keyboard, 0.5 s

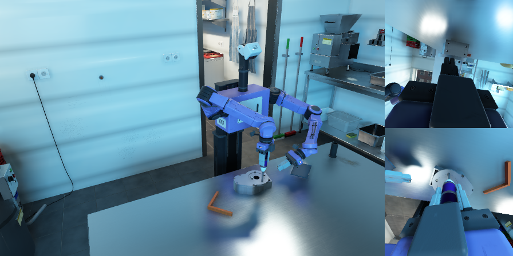R 338 768 1165, 0 100 0, -69 0 -72, 35. L 463 886 1270, -85 48 -20, 23 1 -97, 2. Base. Camera 964, -2 43 90, 100 5 0

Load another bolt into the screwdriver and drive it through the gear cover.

R> f1 x10 L> x1
